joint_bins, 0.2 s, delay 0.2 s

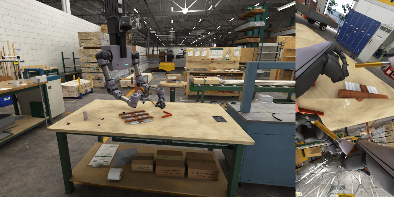R joints 12 -5 66 -91 94 -55, 461 38 1038, 37 80 47, -65 58 -49, 0, tips 35 63 104, 21 37 69, 5 36 69, -11 31 65, -25 29 62. L joints 13 -1 73 74 -58 -15, 535 33 886, -9 -91 -40, -98 15 -12, 0, tips 16 -41 108, 21 -52 109, 5 -44 67, -12 -41 60, -27 -39 54. Torso joints 552. Base. Camera 1480 -1182 1384, -64 73 -26, 75 66 0

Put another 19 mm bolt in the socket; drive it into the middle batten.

127 128 129 128 128 128 0 128 128 128 128 128 128 128 128 128 128 128 128 128 128 128 127 128 128 129 128 128 0 128 128 128 128 128 128 128 128 128 128 128 128 128 128 128 128 128 128 128
